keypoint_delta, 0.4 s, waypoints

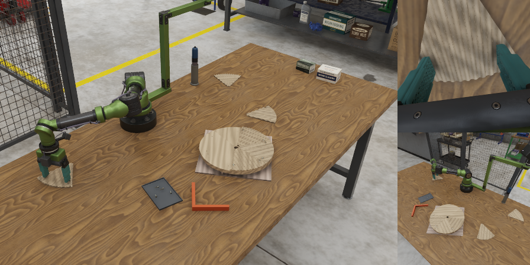R -529 1057 1229, 1 100 -1, 95 -1 -30, 85. Camera 1079, 1 57 82, 100 -2 0

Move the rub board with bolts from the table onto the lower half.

R500500500496500501504499499
